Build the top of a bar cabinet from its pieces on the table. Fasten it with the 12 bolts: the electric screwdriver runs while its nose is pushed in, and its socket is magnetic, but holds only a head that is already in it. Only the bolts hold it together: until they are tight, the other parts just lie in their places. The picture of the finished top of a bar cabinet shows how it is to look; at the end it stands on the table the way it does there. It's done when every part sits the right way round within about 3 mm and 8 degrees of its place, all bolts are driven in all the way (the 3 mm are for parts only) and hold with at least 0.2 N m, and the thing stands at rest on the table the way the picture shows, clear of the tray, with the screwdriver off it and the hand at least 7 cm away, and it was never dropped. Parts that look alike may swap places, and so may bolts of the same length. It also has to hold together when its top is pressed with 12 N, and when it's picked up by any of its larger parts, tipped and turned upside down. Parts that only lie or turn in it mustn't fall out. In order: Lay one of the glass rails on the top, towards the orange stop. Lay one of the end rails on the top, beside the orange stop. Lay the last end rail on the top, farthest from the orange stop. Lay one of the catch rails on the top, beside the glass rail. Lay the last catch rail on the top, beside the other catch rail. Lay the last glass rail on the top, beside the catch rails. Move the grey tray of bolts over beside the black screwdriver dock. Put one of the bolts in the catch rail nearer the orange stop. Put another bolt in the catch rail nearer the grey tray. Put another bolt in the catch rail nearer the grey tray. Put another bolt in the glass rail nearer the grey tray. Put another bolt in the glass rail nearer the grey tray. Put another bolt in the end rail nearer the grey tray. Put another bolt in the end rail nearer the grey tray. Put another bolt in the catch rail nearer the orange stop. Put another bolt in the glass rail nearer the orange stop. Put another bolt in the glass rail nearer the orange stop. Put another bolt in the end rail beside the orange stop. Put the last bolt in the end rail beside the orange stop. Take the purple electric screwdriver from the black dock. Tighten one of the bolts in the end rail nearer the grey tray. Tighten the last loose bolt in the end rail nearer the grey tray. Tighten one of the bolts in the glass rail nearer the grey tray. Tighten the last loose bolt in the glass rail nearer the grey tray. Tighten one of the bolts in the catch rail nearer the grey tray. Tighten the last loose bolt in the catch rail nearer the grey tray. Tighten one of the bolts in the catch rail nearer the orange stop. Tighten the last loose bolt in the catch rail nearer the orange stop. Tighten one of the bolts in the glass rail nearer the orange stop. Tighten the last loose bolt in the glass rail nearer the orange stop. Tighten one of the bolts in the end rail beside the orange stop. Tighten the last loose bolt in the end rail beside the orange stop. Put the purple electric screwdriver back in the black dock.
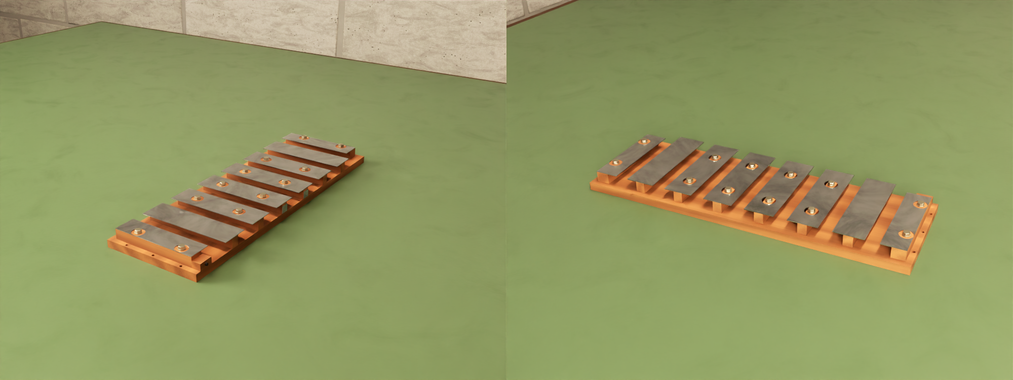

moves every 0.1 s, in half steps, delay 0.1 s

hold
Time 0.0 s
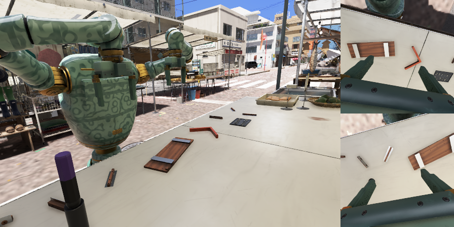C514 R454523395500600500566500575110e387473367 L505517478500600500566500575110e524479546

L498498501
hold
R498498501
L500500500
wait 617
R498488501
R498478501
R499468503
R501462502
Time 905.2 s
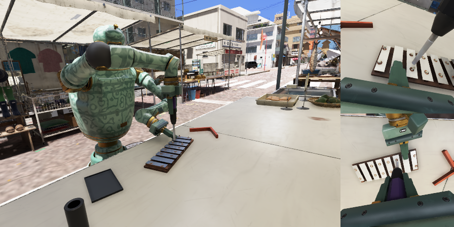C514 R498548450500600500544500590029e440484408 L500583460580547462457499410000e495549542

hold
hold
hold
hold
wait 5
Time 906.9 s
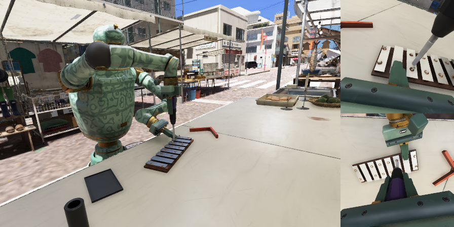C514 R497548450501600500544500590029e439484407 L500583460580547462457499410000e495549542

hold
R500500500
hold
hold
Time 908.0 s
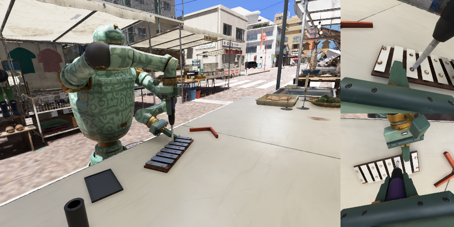C514 R496549450500600499544501590029e439484407 L500583460580547462457499410000e495549542

R502510499
R500510500
R501508497
R501508497
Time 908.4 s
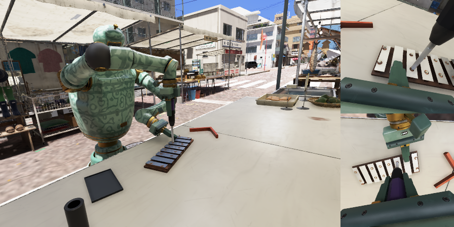C514 R496550451500600500544500590029e439485407 L500583460580547462457499410000e495549542

R502508499
R503508501
R504508500
hold
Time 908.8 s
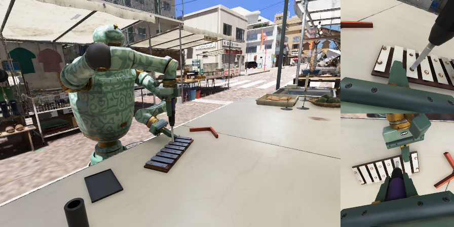C514 R496551451499600499544501590029e440485408 L500583460580547462457499410000e495549542

R502508499
hold
hold
R501508497
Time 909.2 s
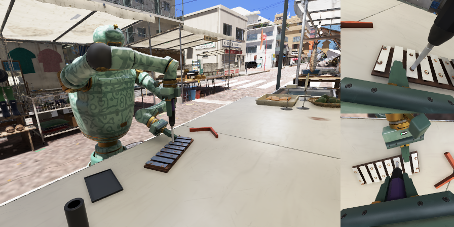C514 R496551451499600499544501590029e440485408 L500583460580547462457499410000e495549542

hold
R501508497
hold
R501510497
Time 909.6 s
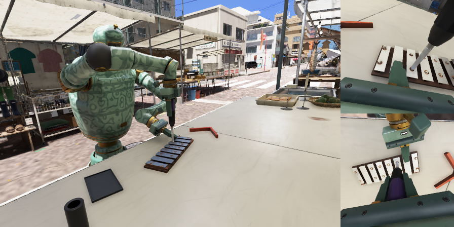C514 R496551451500600499544501590029e440485408 L500583460580547462457499410000e495549542

hold
hold
hold
hold
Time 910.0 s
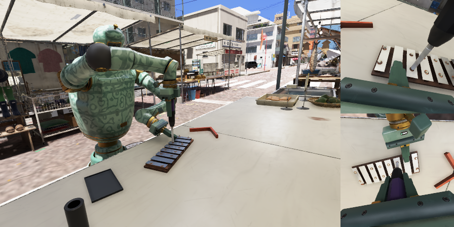C514 R496551451500600500544501590029e440485408 L500583460580547462457499410000e495549542

hold
hold
R502510499
hold
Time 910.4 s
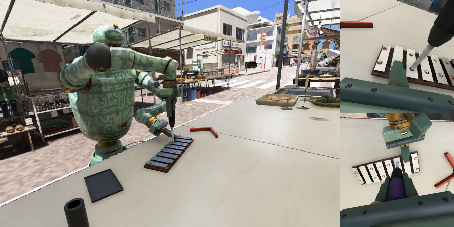C514 R496551451500600500544501590029e440485408 L500583460580547462457499410000e495549542

hold
hold
hold
hold
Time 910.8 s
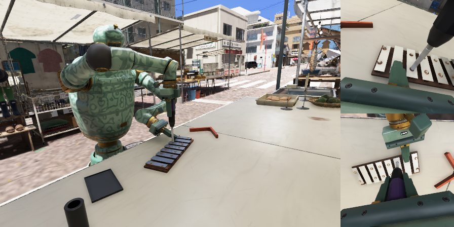C514 R496551451500600499544501590029e440485408 L500583460580547462457499410000e495549542

hold
R501510497
hold
hold
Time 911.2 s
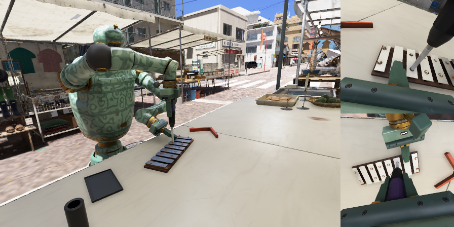C514 R496551451500600499544501590029e440485408 L500583460580547462457499410000e495549542

hold
hold
hold
hold
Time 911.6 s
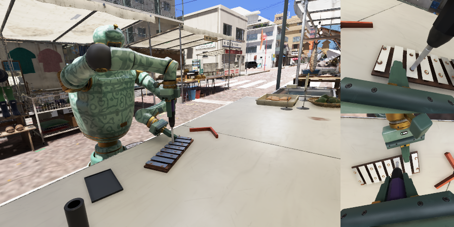C514 R496551451500600500544501590029e440485408 L500583460580547462457499410000e495549542

R502510499
hold
hold
hold
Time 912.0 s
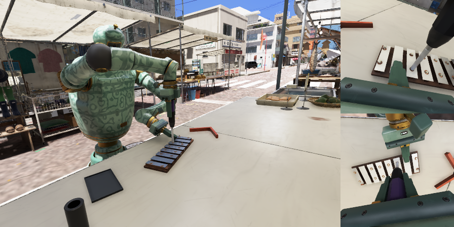C514 R496552451500600499544501590029e440485408 L500583460580547462457499410000e495549542

hold
hold
R501510497
hold
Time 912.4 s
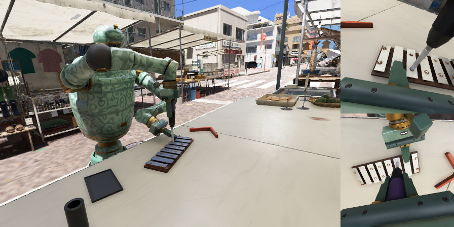C514 R496552451500600499544501590029e440485408 L500583460580547462457499410000e495549542

hold
hold
hold
hold
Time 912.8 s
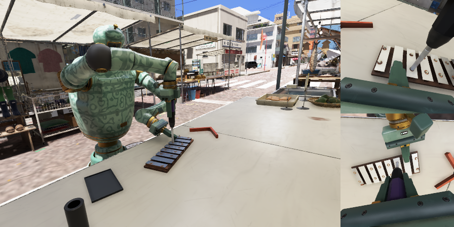C514 R496552451500600499544501590029e440486408 L500583460580547462457499410000e495549542

hold
R502510499
hold
hold
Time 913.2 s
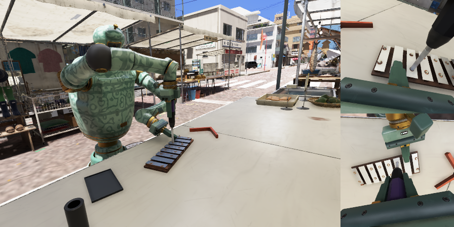C514 R496552451500600499544501590029e440486408 L500583460580547462457499410000e495549542

hold
hold
R501510497
hold
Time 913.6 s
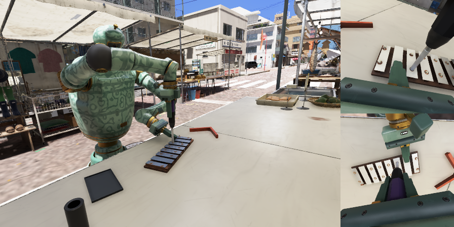C514 R496552451500600499544501590029e440486408 L500583460580547462457499410000e495549542

hold
hold
hold
hold
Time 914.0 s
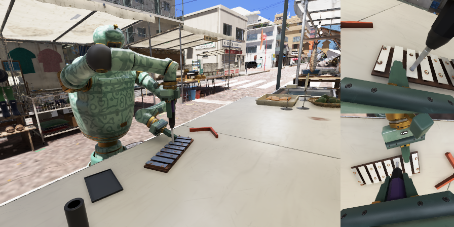C514 R496552451500600500544501590029e440486408 L500583460580547462457499410000e495549542

hold
R504510499
hold
hold
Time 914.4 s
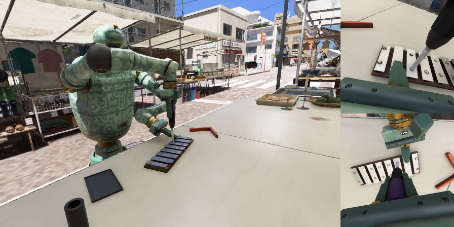C514 R496552451499600499544501590029e440486408 L500583460580547462457499410000e495549542

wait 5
R501506497
R502504499499498498500
R504500499500496500500
R504494499500494500500
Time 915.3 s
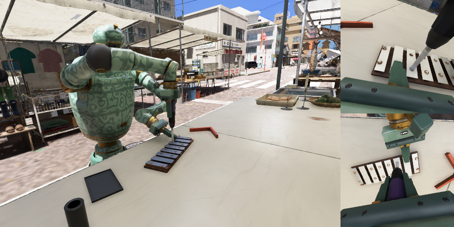C514 R496552451500600499543501590029e440486408 L500583460580547462457499410000e495549542

R503490497
R507480495
R513474495
R522482491
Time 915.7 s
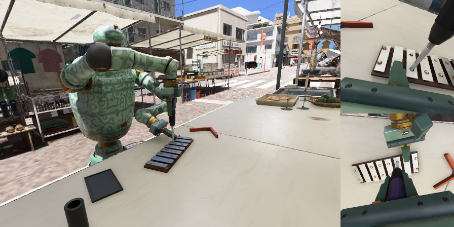C514 R497550450500600499541501591029e440485408 L500583460580547462457499410000e495549542

R536490483500502500500
R542498481500504500500
R546500480500506500500
R538502483
